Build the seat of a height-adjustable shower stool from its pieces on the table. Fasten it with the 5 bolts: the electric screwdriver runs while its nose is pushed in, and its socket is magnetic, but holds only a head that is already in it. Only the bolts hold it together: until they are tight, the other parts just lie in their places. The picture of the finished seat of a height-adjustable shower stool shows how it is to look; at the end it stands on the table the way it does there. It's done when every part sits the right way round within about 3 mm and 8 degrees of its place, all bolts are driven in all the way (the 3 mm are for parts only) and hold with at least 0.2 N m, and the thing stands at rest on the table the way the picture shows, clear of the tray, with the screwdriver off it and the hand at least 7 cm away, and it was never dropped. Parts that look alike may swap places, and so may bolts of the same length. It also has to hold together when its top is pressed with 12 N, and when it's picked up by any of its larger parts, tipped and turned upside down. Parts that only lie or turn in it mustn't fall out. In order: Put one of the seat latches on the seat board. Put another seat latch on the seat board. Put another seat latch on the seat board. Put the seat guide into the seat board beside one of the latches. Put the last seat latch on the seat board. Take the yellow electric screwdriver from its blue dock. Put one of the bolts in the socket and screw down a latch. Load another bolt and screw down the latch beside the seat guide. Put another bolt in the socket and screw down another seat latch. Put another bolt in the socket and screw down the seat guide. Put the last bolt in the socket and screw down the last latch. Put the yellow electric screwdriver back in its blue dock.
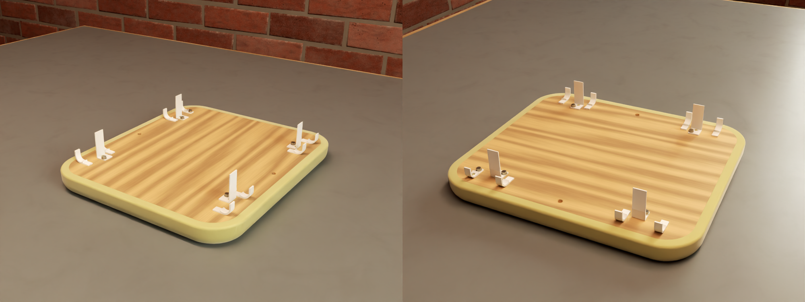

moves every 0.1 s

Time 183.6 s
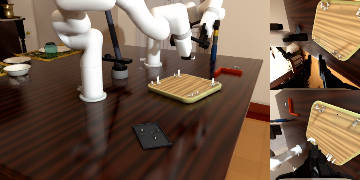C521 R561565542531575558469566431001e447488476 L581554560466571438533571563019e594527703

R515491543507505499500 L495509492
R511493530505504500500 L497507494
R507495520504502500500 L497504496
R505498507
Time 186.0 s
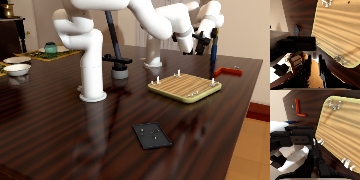C521 R565563554533571562466570437001e456487477 L577562553466571438533570563019e597526695

hold
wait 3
L500500500500499500481
hold
L500500500500500500500
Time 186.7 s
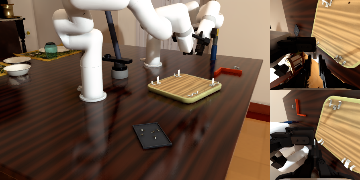C521 R565563554533571562466570437001e456487477 L577562553467571438533570563017e597526696

hold
hold
hold
hold
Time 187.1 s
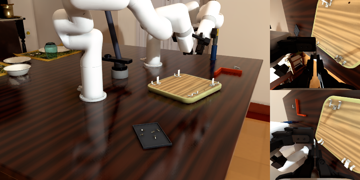C521 R565563554533571562466570437001e456487477 L577562553467571438533571563007e597526695

hold
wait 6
R500500500500500500514
R500500500500500500503
hold
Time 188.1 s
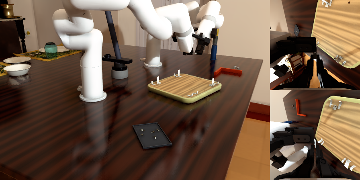C521 R566563554533571562466570437012e456487477 L577563553467571438533571563007e597526695

hold
hold
hold
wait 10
R499498499
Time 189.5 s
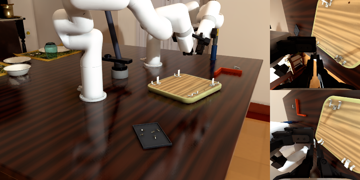C521 R565563554533571562466570437008e456487477 L577562553467571438533571563007e597526695

R498495497
R496491492 L501499501
R493486486 L502498502
R490480479 L502496504500499501500
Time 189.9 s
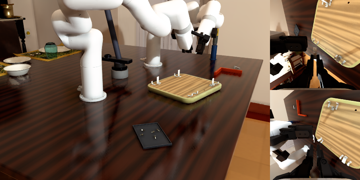C521 R563558549534571562466570437008e451488476 L578562554467571438533571563007e597526696

R487478474500500500500e467509493 L501495507502497502500
R484480468 L501496510505493504500
R480486463 L499499513510488507500
R477493460 L497504515514483511500
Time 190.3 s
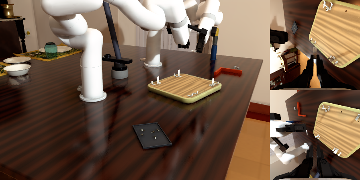C521 R556551535534571562466570438008e436492474 L578561558469574441517566573007e594523699

R475498456e462519497 L493507516516478513500
R475499457 L494510515517475513500
R475500455 L492511515517474513500
R476500456e471515504 L493511515517473512500e485474501
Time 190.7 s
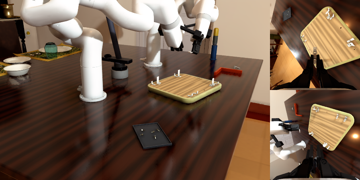C521 R546550517534571562466571438008e420499474 L575565565474582449476545586007e589511701

R477501458 L493511516517473511500
R481501465 L492510516516473511500
R487500475 L493511516515472510500
R492500486 L493511515515472509500
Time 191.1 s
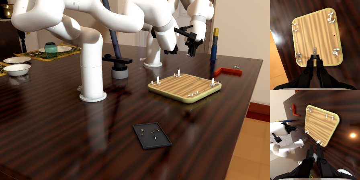C521 R539551504534571562466570438008e412504476 L572570572479589460437520575007e581500700

L492510515514471508500
L492511515514470507500
R500501501 L493511515514469507500e478478493
L493511515513469506500
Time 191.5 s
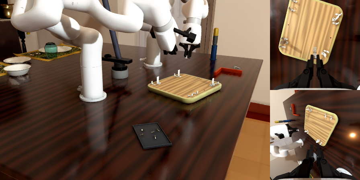C521 R538551503534571562466570438008e411504477 L568574578485594470410499543007e572489698

L494510516512470505500
R500500500 L492511516512469504500
L493510515512468502500e478484491
L492511516512468502500
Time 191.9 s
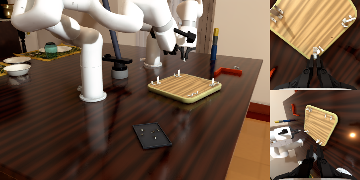C521 R538551503533571562466570438008e412504477 L565579585491598482401490497007e562481694

L494510515510468501500
L492511516510468500500
L492510515509468499500
L493511514509470499500e485492490
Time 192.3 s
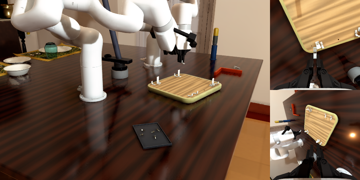C521 R538551503533571562466570438008e412504477 L562583591497600493413494450007e553476690

L494514512508474498500
L496518509505480498500
L497521506503487499500
L500519503501494500500
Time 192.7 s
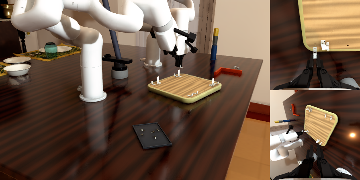C521 R538551503533571562466570438008e412504477 L560591594500600500429500430007e548473683

L500515501
L501509501
L500504500
hold
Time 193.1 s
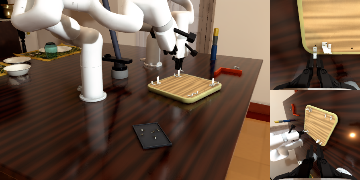C521 R538551503533571562466570437008e412504477 L560594595500600499429499429007e546472679

hold
hold
L500500500
hold
L500500500500499500500
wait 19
L500501500
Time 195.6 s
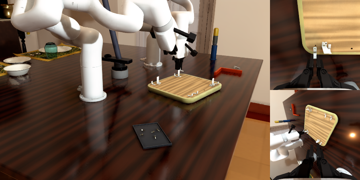C521 R538551503533571562466570438008e412504477 L560594595500600499430499429007e546472679

L499504500
L498507501
L498510501
L499510500
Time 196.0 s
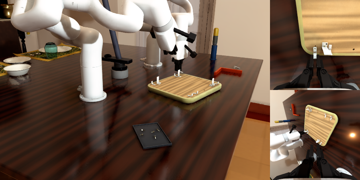C521 R538551503533571562466570437008e412504477 L560597595500600500430499429007e545471676

L499508500
L500505500
hold
L500500500500499500500
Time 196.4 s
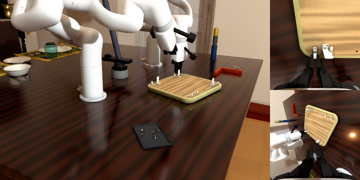C521 R538551503533571562466570437008e412504477 L560599595500600499430499429007e544471673

hold
hold
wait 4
L500501500
L500502500
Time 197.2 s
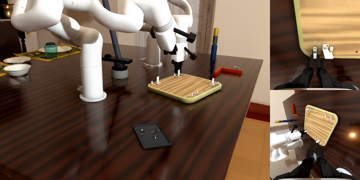C521 R538551503533571562466570438008e412504477 L560599595500600499430499428007e544471673

L500502500
L500502500
L500502500
L500502500
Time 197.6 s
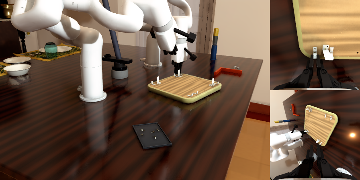C521 R538551503533571562466570437008e412504477 L560600595500600499430499428007e543471672

L500502500
L500500500
hold
hold
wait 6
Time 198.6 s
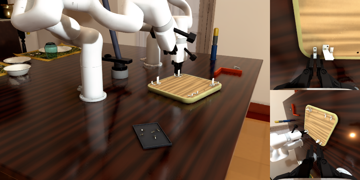C521 R538551503533571562466570438008e412504477 L559600595500600499430499428007e543471671

L500500500500500500514
L500500500500500500512
hold
hold
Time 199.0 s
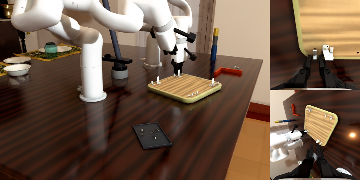C521 R538551503533571562466570438008e412504477 L560600595500600499430499428019e543471671

hold
hold
hold
hold
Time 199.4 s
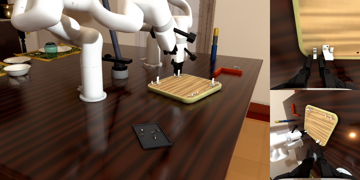C521 R538551503533571562466570438008e412504477 L559600595500600499430499428019e543471671

hold
hold
hold
hold
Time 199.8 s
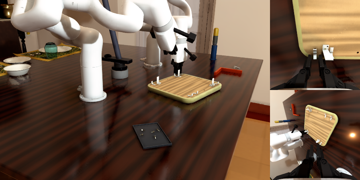C521 R538551503533571562466570438008e412504477 L559600595500600499430499428019e543471671

hold
hold
hold
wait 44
L500499500500500500503
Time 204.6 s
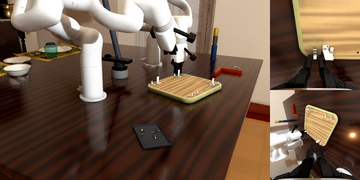C521 R538551503533571562466570438008e412504477 L559600595500600499430499428019e543471671

L500495500
L500489500
L500480499
L503475501500500500506
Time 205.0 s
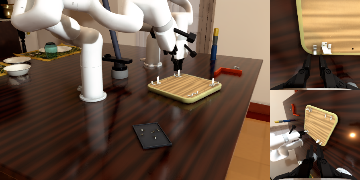C521 R538551503533571562466570438008e412504477 L559594595500600499430499428024e545472677

L509472504500498500500
L518475510500495500500
L529483516501491500500e504508527
L538492522501489500500
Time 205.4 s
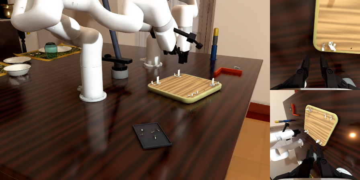C521 R538551503533571562466570438008e412504477 L569585600500600499437499422028e548475691

L544497525501487500500
L545500526501487500500
L546500526500487500500e496501506
L548500527500486500500
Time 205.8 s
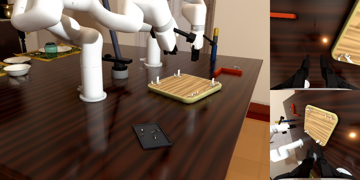C521 R538551503533571562466570438008e412504477 L588585611500600499453499412028e546476696

L546499526500486500500
L545500526501486500500e499498494
L546500525500487499500
L545500525500487499500
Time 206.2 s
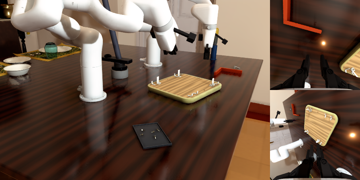C521 R538551503533571562466570437008e412504477 L607585622500600499472499404028e545475694

L547499526500487500500
L546499526500487500500e508496480
L546500526500486499500e512499481
L547500526500486499500
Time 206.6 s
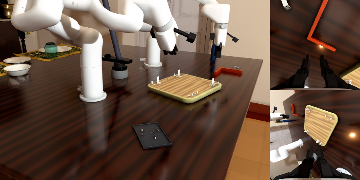C521 R538551503533571562466570437008e412504477 L627585634500600499492499400028e548474686

L547499524500487499500e524508499
L547499525501487499500
L545501527501486500500
L544502525500487500500
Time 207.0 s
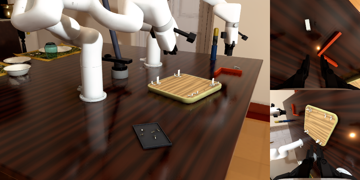C521 R538551503533571562466570437008e412504477 L647585645500600499511499401028e559478688

L538508523500489500500
L528514515500492499500
L516520508501495499500
L508523503
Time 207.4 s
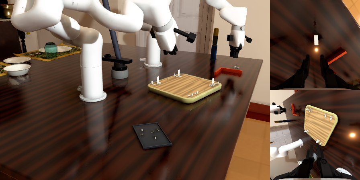C521 R538551503533571562466570437008e412504477 L657591651500600500522500402028e569485693

L503519499
L500513500500500500500
L500505499
hold
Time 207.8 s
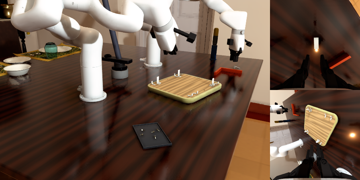C521 R538551503533571562466570437008e412504477 L658596651500600500522500402028e573488694

hold
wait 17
L500501500
L500505499500499500500
L501510498
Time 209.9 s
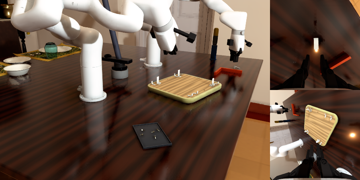C521 R538551503533571562466570438008e412504477 L658597651500600500523500403028e573488694

L502514498500498500500
L503516499
L502515499
L501513498499499499500
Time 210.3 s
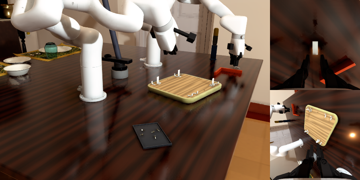C521 R538551503533571562466570437008e412504477 L659603650500600500524500403028e577491694

L501511500
L500509500500500500500e503502497
L500506500
L500503499
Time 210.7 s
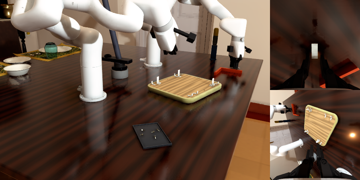C521 R538551503533571562466570437008e412504477 L659607650500600499525499403028e578493693

hold
hold
hold
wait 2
L500500500500500500472
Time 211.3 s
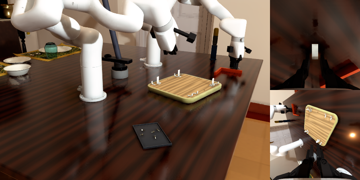C521 R538551503533571562466570437008e412504477 L659607650500600499525499403028e578493693

hold
hold
hold
hold
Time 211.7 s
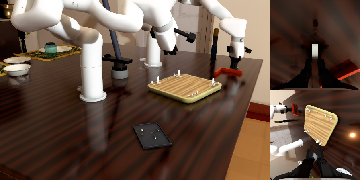C521 R538551503533571562466570438008e412504477 L659607650500600499525499403014e578493693

hold
hold
hold
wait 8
R501500501500500500506 L500497500
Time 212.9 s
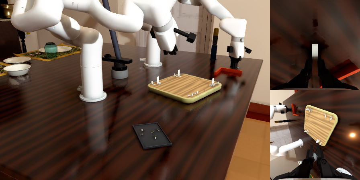C521 R538551503533571562466570438008e412504477 L659607650500600499525499403014e578493693

R502500504 L500491500
R505500508501500499500 L499482498499501500500
R508499514502500499500 L494475494498504501500
R511499517503500499500 L487472487496510502500
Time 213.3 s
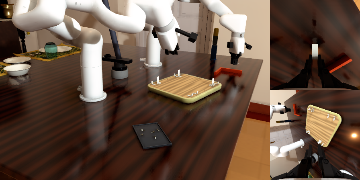C521 R541550507534570563467572439014e413503476 L657599648500600497521497402014e575490694

R513499520503500499500 L477476476493518503500
R514500520503500498500 L469480468491524503500
R514499520502500498500e511501492 L463485462489528503500
R513499520502500498500 L462487460487529502500
